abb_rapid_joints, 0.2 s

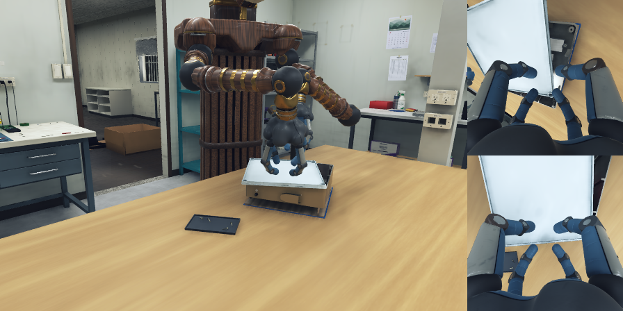R joints 23 78 -80 52 93 -99 19, 809 -158 917, -29 20 -94, 94 22 -25, 57, tips 0 -41 175, 37 0 173, 0 36 174, -37 0 174. L joints 37 53 -80 126 48 -102 82, 588 9 921, 28 -20 -94, -95 -17 -25, 57, tips 0 41 175, 35 0 173, 0 -36 173, -36 0 174. Torso joints 300. Base. Camera 1654 -654 1198, -91 34 -25, 35 94 1
T_ROB_R: MoveAbsJ [22.7,78.4,-80.2,51.9,93.1,-99.4,18.7], vmax, fine, tool0;
T_ROB_R: g_MoveTo 57.0;
T_ROB_R: Set_thumb [0.0,-40.6,174.9];
T_ROB_R: Set_index [36.6,0.0,173.4];
T_ROB_R: Set_middle [0.1,36.0,173.6];
T_ROB_R: Set_ring [-36.8,0.0,173.6];
T_ROB_L: MoveAbsJ [37.1,52.8,-80.2,126.0,48.2,-102.2,82.2], vmax, fine, tool0;
T_ROB_L: g_MoveTo 56.9;
T_ROB_L: Set_thumb [0.0,40.9,174.7];
T_ROB_L: Set_index [35.3,-0.2,173.2];
T_ROB_L: Set_middle [0.0,-35.6,173.4];
T_ROB_L: Set_ring [-35.7,0.0,173.6];
Set_torso [300.0];
Set_base [0.0,0.0,0.0];

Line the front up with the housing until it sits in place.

T_ROB_R: MoveAbsJ [20.7,78.9,-81.1,47.6,92.3,-99.9,12.0], vmax, fine, tool0;
T_ROB_R: g_MoveTo 57.4;
T_ROB_R: Set_thumb [0.0,-49.6,178.9];
T_ROB_R: Set_index [49.6,0.0,178.4];
T_ROB_R: Set_middle [0.1,50.0,178.6];
T_ROB_R: Set_ring [-49.8,0.0,178.6];
T_ROB_L: MoveAbsJ [32.8,54.0,-81.3,125.1,46.2,-102.8,91.0], vmax, fine, tool0;
T_ROB_L: g_MoveTo 57.7;
T_ROB_L: Set_thumb [0.0,49.9,178.7];
T_ROB_L: Set_index [49.3,-0.2,178.2];
T_ROB_L: Set_middle [0.0,-49.6,178.4];
T_ROB_L: Set_ring [-49.6,0.0,178.6];
